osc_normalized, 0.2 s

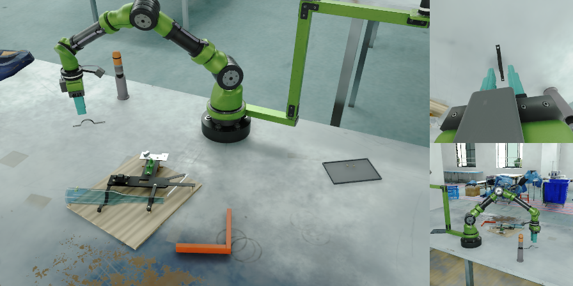R 177 -466 68, -2 -1 -100, -74 -67 3, 27. Camera 1054 430 787, -73 -33 -60, -41 91 0

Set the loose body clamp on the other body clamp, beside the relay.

[0.004, 0.000, 0.003, 0.012, -0.026, -0.077, 0.43]
